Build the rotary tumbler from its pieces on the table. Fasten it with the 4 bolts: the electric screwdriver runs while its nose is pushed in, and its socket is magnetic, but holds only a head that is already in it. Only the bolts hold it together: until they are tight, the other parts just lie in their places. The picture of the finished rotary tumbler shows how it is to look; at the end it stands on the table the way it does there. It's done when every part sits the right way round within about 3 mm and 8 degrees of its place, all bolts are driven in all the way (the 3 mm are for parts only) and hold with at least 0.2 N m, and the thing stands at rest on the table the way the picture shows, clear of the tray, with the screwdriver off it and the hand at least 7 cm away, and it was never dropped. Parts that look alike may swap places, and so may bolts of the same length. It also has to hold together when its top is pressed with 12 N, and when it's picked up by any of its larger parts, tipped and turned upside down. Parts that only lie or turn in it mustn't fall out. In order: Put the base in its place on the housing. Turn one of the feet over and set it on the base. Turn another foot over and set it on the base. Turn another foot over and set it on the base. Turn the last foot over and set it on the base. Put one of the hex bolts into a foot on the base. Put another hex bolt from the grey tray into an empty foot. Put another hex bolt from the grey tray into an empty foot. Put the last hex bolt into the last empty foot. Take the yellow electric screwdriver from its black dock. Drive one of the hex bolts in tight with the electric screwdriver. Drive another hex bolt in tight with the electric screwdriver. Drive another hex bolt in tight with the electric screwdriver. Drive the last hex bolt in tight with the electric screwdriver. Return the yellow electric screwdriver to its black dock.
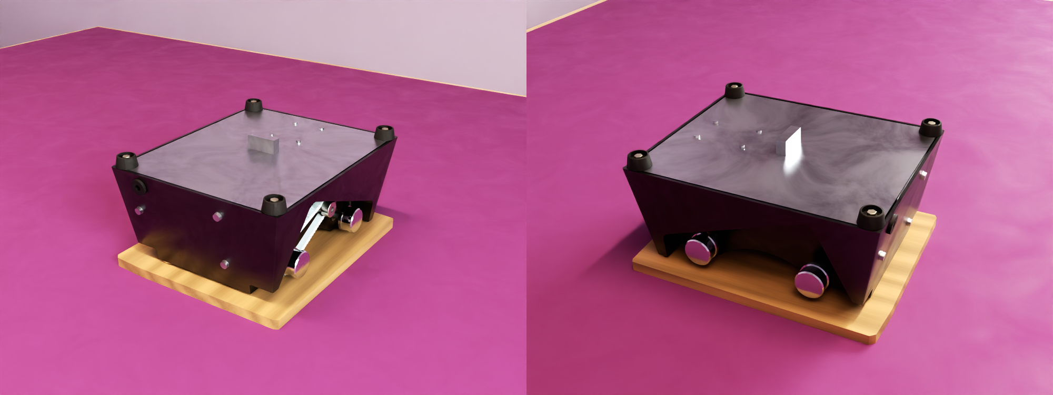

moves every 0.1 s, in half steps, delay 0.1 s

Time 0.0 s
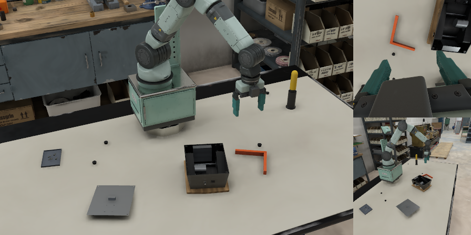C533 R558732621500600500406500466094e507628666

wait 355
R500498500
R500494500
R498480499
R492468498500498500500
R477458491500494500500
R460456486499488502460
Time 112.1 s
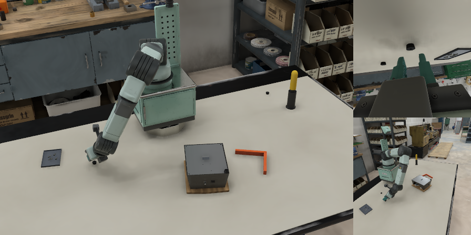C533 R400790634459571558418500443028e462677612

R498524499
R500522500
R501514498
R501508498
hold
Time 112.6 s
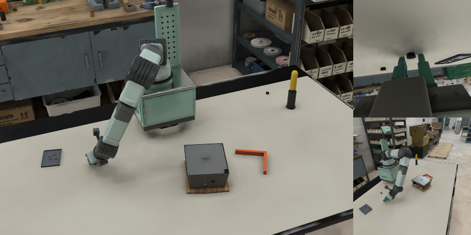C533 R400795634459571558418500443025e462682611

hold
R500500500500500500496
hold
R500500500500500500496
R500500500500500500496
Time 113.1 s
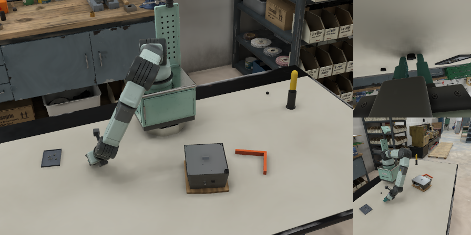C533 R400795634459571558418500443019e462682611

R500500500500500500496
hold
hold
R500500500500500500496
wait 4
R498500499498500499500
R497498501491500495500
R499498502482500487500
R499500502467500476500
R500500500453500466500
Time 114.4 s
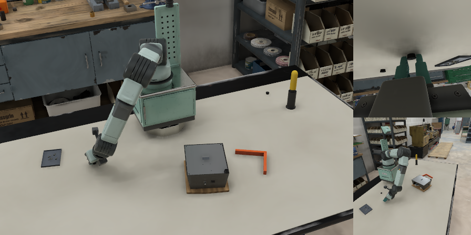C533 R400795634464578551418500442017e454674614

R500500500446500462500
R501500498446502462500
R501502498451500465500
R499502497457500470500
R496504502470500480500
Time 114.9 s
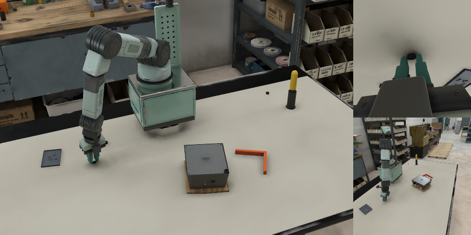C533 R400795634490598515418500443017e424658632

R494504506484500488500
R492506509
R490504513
R491506516500500500500
R490506517
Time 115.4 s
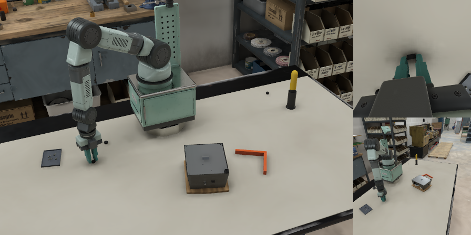C533 R398796636500600500418500443018e407657646

R491506516
R492506514500500500500
R492506514
R493506512
R493504508
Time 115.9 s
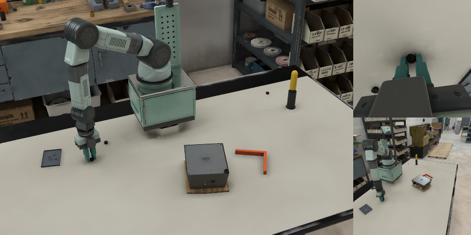C533 R396797640500600500418500443018e404658649

hold
hold
R499502502500500500514
R499500502500500500511
hold
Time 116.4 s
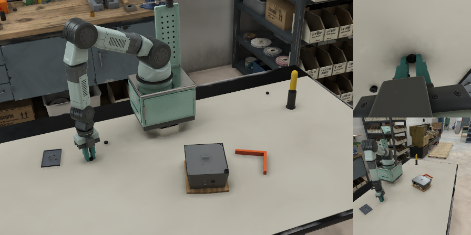C533 R395798641500600500418500443021e403658649

hold
hold
hold
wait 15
R500498500500500500495
hold
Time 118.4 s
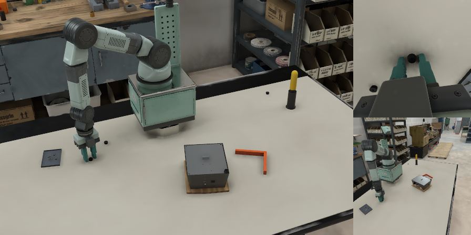C533 R395798641500600500418500443026e404658649

R500500500500500500495
R500500500500500500495
R500500500500500500495
R500500500500500500495
hold
R500500500500500500495
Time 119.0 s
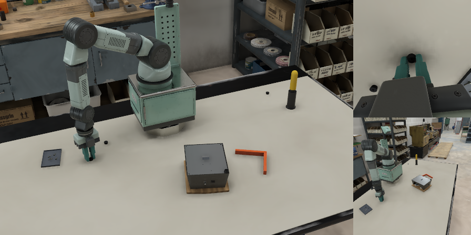C533 R395797641500600500418500443017e404658649

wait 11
R500498500
R502496501
R502484501
R502466501
R501446498
R507432492
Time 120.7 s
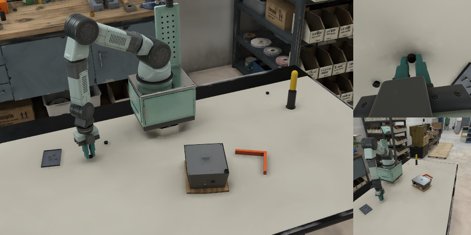C533 R396791641500600500418500443017e406652652

R523422481500498500500
R542412464500496500500
R561420455501494498500
R574428448501492498500
R581444448500492500500
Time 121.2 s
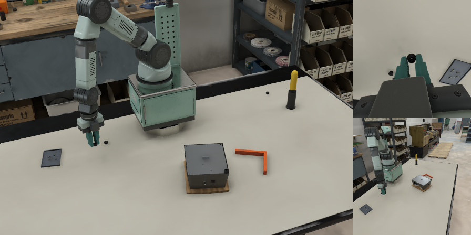C533 R407770632500600500420500439017e421635656

R585456445500492500500
R587466442500494500500
R594470439500492500500
R597474441500492500500
R600480443501492498500
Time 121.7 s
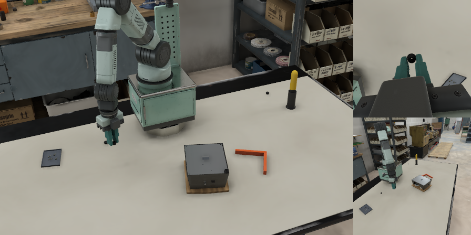C533 R428762618499600500424500435017e437630653

R606482441501492498500
R605484439498492499500
R607486440498492499500
R604490445500494500500
R604496449500494500500
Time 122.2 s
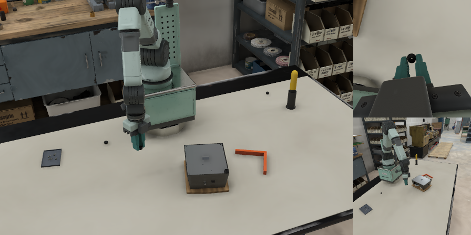C533 R458757602500600500429500429017e456630645

R607502451500492500500
R606508453498492499500
R610512455498492499500
R603520458500494500500
R595528465501494498500
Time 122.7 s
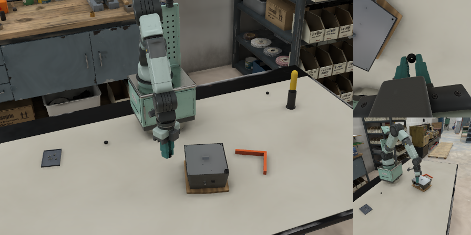C533 R484759591500600500434500425017e468634639

R571536474
R547544483498498499500
R524538491
R510522499
R503508499
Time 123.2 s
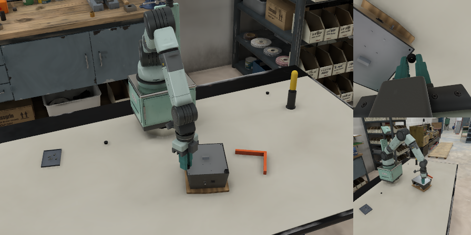C533 R498768585500600500436500423017e478644631

hold
hold
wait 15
R500502500
R499510502
R499518502
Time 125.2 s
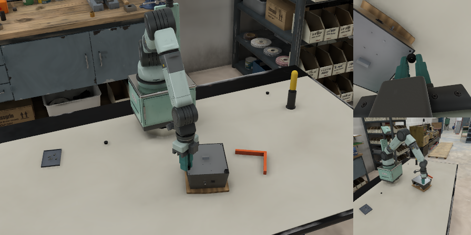C533 R498769586500600500436500423017e478644630

R502522501
R504520500
R503516502
R502510501
R502508501
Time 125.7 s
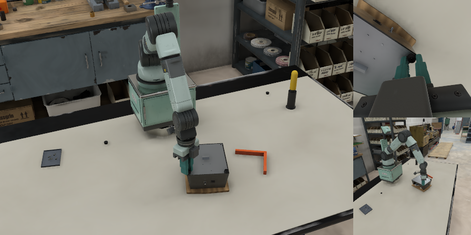C533 R498774586500600500436500423017e480648628

R502506501
R500506500
R500504500
hold
R500500500500500500514
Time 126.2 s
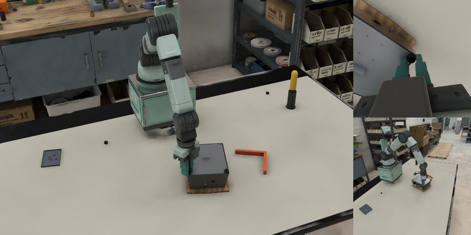C533 R498775586500600500436500423017e480648627

R500500500500500500510
hold
hold
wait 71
R500498500
R500496500
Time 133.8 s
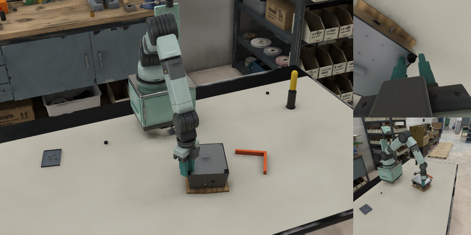C533 R498775586500600500436500423027e480648627

R498482499
R496468500502500501505
R486458508502502504500
R475454520506506506500
R452460539510510511500
